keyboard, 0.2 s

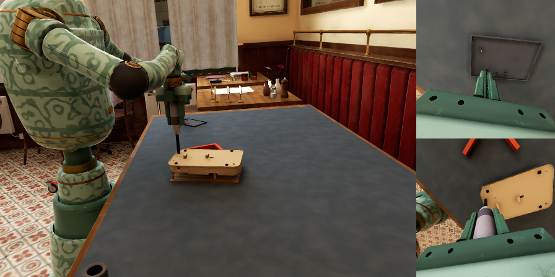R -128 285 1072, 0 100 0, 96 0 -30, 33. L -168 428 1691, 0 100 0, 64 0 -77, 2. Base. Camera 465, -2 31 95, 100 6 0

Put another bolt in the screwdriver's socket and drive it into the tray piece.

R> x10 L> x1
